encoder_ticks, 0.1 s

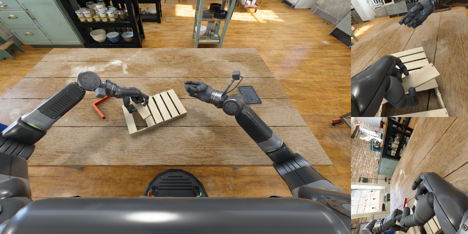R joints 29 37 -34 113 65 -30 99, 499 -34 957, 9 99 15, 88 -1 -47, 30, tips 16 16 107, 16 78 107, 6 43 74, -10 40 66, -22 39 60. L joints 51 55 -48 103 100 -64 -15, 435 166 864, -27 -29 -92, -59 81 -8, 20, tips 17 -22 107, 17 -69 108, 6 -46 63, -10 -43 56, -22 -42 51. Torso joints 246. Base. Head 0 53. Camera 105 1 1320, 53 0 -85, 0 -100 0
2375,2466,1661,3332,2792,1712,3174,30,16,16,107,16,78,107,6,43,74,-10,40,66,-22,39,60,2627,2671,1497,3219,3190,1322,1875,20,17,-22,107,17,-69,108,6,-46,63,-10,-43,56,-22,-42,51,246,0,0,2048,2049,2655

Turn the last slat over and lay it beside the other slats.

2375,2466,1661,3332,2792,1712,3174,30,16,16,106,16,78,107,6,43,74,-10,40,66,-21,39,60,2619,2688,1480,3243,3151,1318,1807,5,17,-31,104,19,-59,104,6,-46,62,-10,-43,56,-21,-41,52,246,0,0,2048,2049,2655
